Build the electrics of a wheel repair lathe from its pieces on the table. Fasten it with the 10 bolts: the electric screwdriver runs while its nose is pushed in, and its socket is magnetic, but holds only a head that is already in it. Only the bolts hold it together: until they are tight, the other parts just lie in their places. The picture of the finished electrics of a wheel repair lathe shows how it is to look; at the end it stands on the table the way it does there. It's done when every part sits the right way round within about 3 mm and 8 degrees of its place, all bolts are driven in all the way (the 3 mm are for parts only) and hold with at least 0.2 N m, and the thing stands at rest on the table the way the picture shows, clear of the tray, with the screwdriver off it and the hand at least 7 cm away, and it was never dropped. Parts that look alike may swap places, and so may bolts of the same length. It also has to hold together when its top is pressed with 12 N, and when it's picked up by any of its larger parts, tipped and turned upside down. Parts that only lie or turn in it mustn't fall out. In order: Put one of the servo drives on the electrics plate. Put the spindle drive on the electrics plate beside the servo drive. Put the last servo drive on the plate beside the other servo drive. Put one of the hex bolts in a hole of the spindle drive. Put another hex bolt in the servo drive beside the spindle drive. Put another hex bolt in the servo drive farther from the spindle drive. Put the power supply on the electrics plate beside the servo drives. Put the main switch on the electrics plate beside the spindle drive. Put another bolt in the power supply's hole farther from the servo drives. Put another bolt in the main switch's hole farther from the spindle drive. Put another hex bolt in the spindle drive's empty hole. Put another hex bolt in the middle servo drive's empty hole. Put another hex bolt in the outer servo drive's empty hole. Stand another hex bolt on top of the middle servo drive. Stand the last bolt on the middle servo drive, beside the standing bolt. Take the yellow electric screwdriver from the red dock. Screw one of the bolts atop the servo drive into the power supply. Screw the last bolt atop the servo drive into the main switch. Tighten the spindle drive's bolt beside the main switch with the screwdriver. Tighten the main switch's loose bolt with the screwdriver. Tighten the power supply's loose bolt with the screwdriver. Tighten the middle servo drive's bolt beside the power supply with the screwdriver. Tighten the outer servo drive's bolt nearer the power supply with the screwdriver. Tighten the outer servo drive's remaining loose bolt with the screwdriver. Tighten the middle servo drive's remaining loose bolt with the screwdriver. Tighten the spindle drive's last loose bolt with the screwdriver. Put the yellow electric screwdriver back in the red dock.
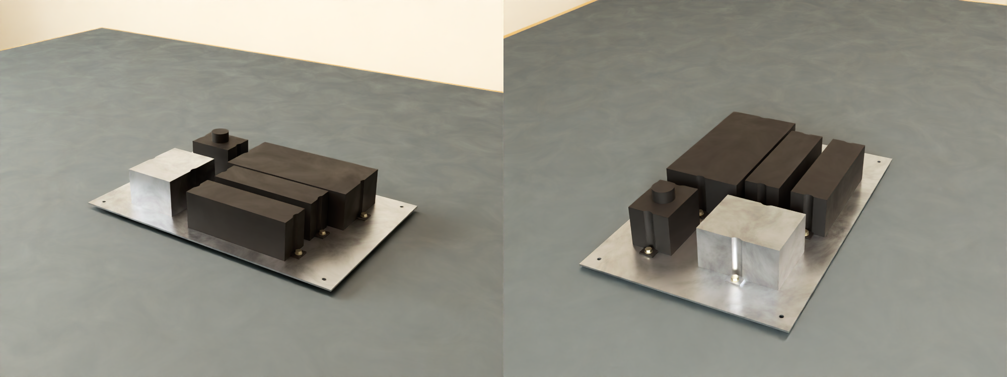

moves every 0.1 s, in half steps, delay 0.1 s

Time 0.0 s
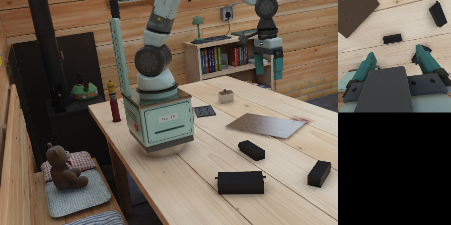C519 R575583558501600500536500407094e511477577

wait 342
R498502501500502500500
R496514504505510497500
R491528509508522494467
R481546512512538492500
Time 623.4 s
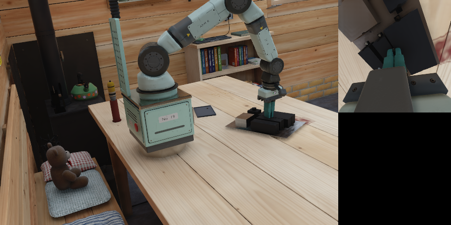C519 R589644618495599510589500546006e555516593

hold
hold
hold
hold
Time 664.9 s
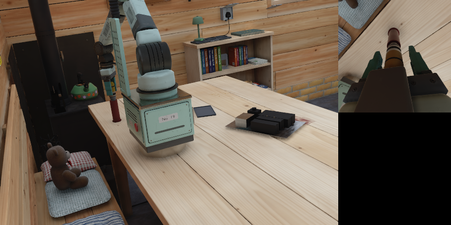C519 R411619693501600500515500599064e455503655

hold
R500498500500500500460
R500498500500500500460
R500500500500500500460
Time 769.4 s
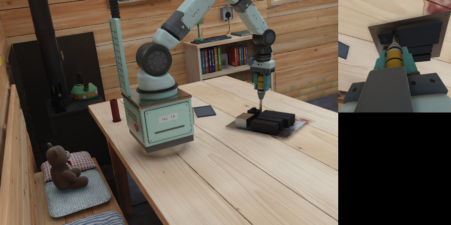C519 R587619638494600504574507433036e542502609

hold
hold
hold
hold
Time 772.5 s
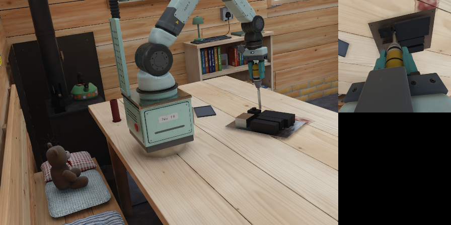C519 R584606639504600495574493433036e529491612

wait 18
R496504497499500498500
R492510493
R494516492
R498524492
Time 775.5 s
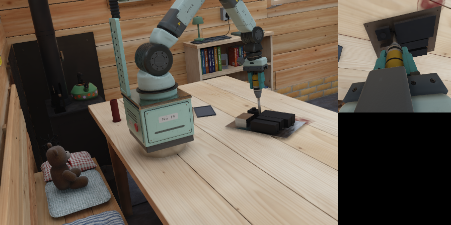C519 R583616637505600495574493433036e534496614

hold
hold
hold
hold
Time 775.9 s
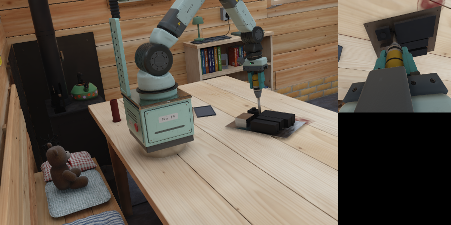C519 R583616637505600495574493433036e533496614

hold
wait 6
R503500501498500501500
hold
R503502501
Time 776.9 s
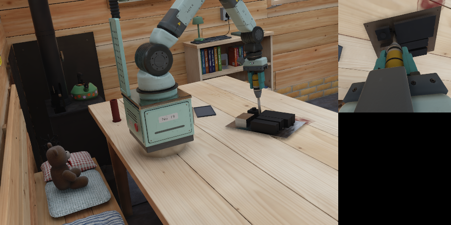C519 R583616637505600495574493433036e534496614

hold
hold
R499500498
R500500500
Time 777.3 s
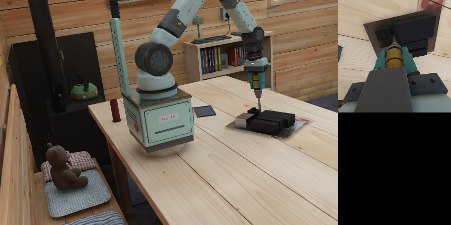C519 R583617637505600495574493433036e534496615

hold
R501500502
R502500504
R502500504
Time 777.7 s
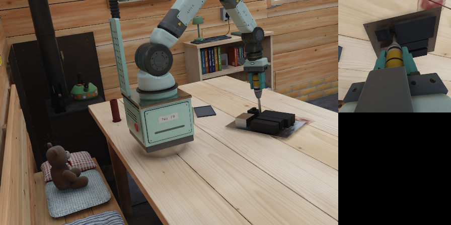C519 R583617637505600495574493433036e534496615

R502500504
hold
hold
hold
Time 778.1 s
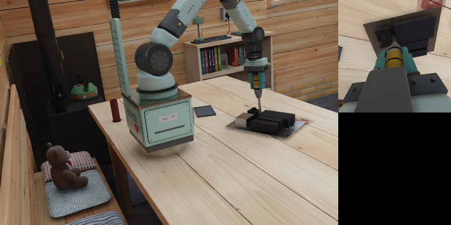C519 R583617638504600494574493433036e534497616

hold
hold
hold
hold
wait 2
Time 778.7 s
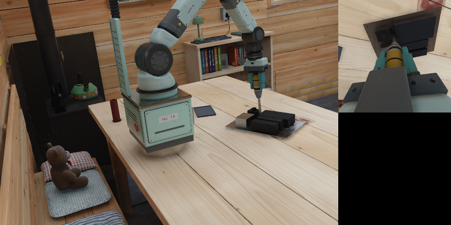C519 R583617638505600494574493433036e534497616

hold
hold
hold
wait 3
R501502502
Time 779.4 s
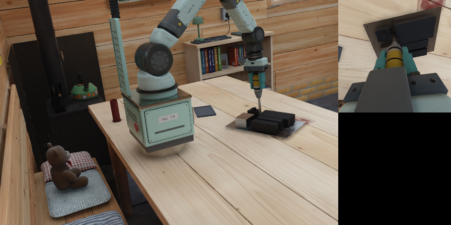C519 R583617638505600494574492433036e534497616

R501506502
R501508502
R501510502
R501512502
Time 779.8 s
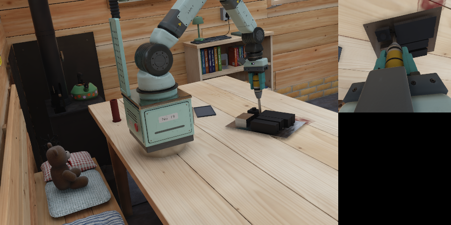C519 R583618638504600494574492433036e534497616

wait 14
R501506502
hold
R502508504
hold
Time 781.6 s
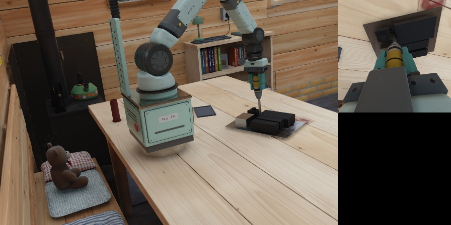C519 R584618638504600493574492433036e535497616

R503506505
hold
hold
hold
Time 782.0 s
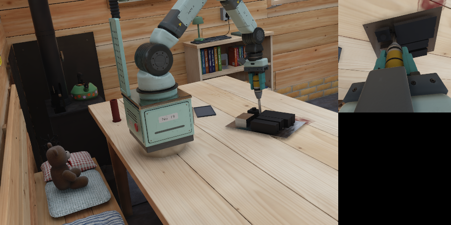C519 R584618638504600492574492433036e535498617

hold
hold
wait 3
R503506501
hold
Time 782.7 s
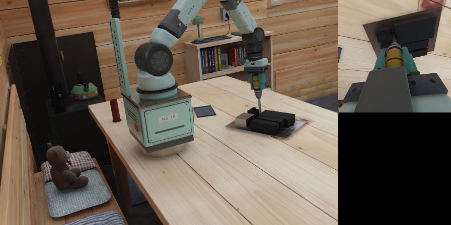C519 R584618638504600492574492433036e535498617

hold
R501506502
hold
hold
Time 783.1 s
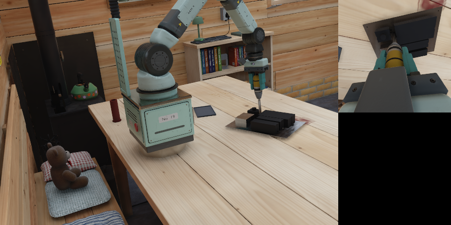C519 R584618638504600493574492433036e535498616

hold
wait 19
R501500502
R500494500
R501492502
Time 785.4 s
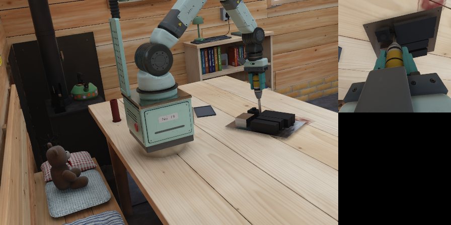C519 R584617638504600493574492433036e535497616

R501488502
R500476500
R497464499
R498462501
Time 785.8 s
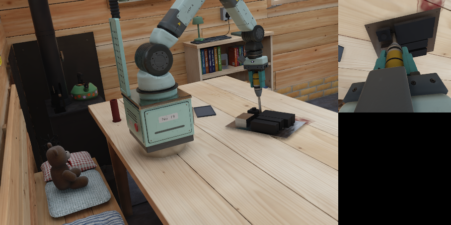C519 R584615638505600495574493433036e533495615

R499462503
R500466504
R499472503
hold
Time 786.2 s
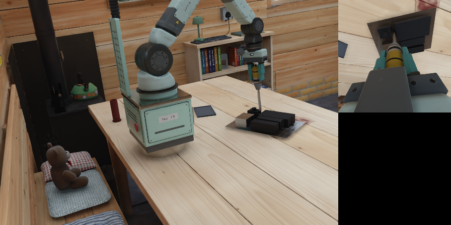C519 R583607639505600495574493433036e529492613

R500498500
hold
hold
hold
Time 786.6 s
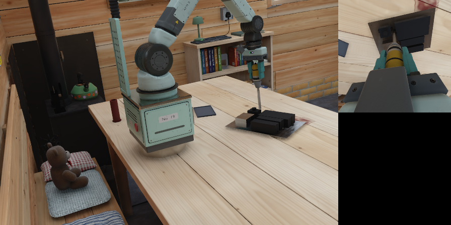C519 R583606639505600495574493433036e529491613

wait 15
R499500498
R497506495
R496516493
R497526495
R501532497
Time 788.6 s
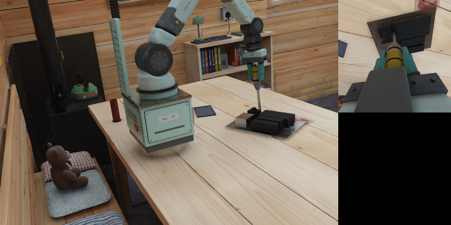C519 R583608638505600495574493433036e529492613

R502534499
R502528499
R499518498
R500508500
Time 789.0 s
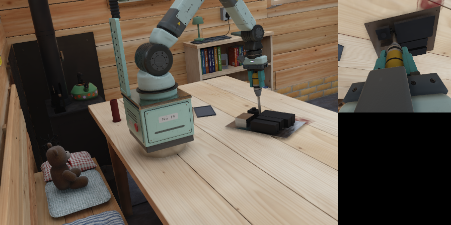C519 R583615637505600495574493433036e533495614

hold
R500500500
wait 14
R500500500
R502502499
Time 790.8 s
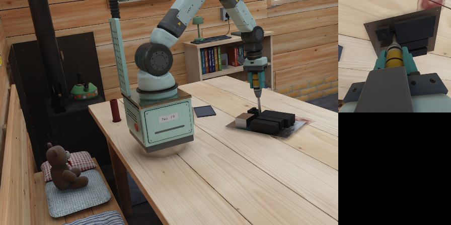C519 R583616637505600495574493433036e534496615

R502502499
R500502500
hold
R500502500
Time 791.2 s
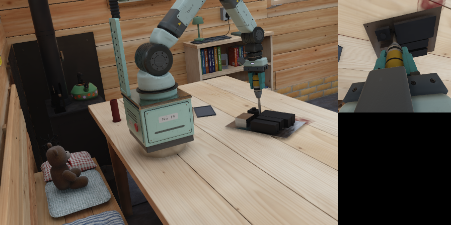C519 R583617637505600495574493433036e534496615

hold
R501500502
hold
R504500503
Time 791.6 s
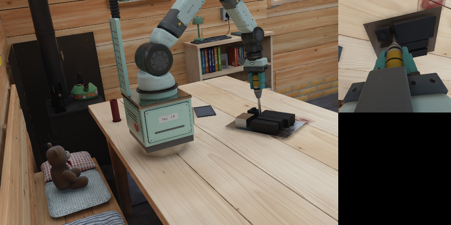C519 R583617637505600495574493433036e534496615

hold
hold
R501500502
hold
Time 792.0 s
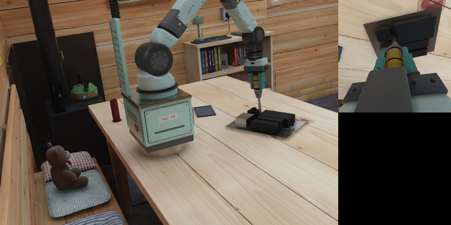C519 R583617638504600494574493433036e534497615

hold
hold
hold
hold
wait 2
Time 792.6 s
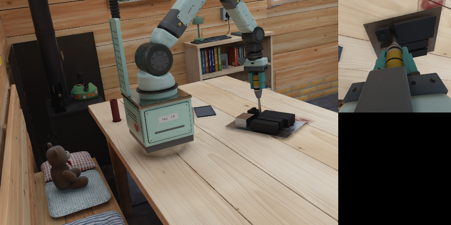C519 R583617638504600494574493433036e534497615

hold
hold
hold
hold
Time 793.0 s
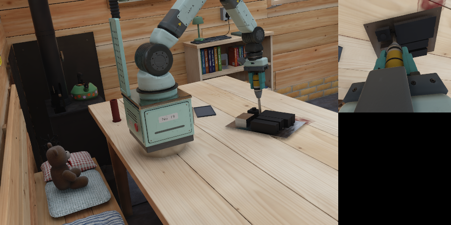C519 R583617638504600494574493433036e534497615

hold
hold
hold
hold
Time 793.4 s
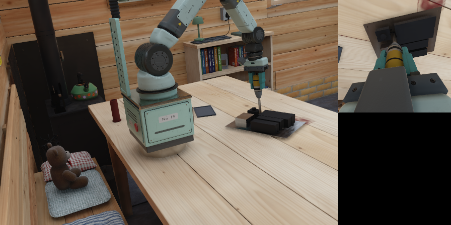C519 R584617638505600494574493433036e534497615

hold
R501500502
R502500504
hold
R502500504
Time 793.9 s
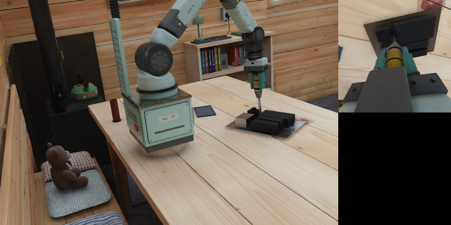C519 R584617638505600494574493433036e534497616

R504500503
R503500505
hold
hold
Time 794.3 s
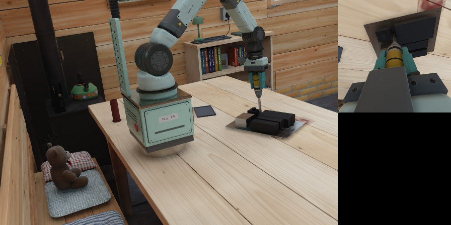C519 R584617638504600494574493433036e534497616

hold
hold
hold
hold
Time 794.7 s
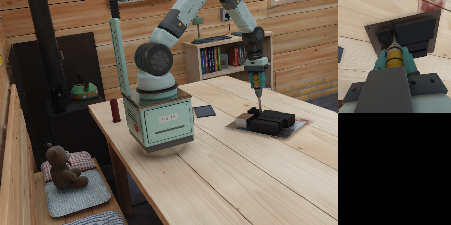C519 R584617639505600495574493433036e534497616

hold
hold
hold
hold
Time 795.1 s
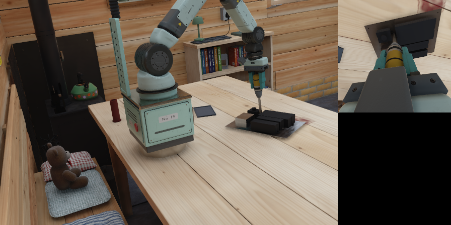C519 R584617639505600495574493433036e534497616

hold
hold
hold
hold
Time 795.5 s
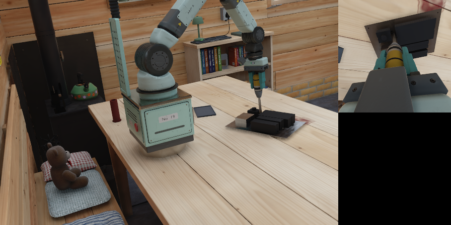C519 R584617639505600495574493433036e534497616

hold
R502498499
R502494499
R500490500
hold
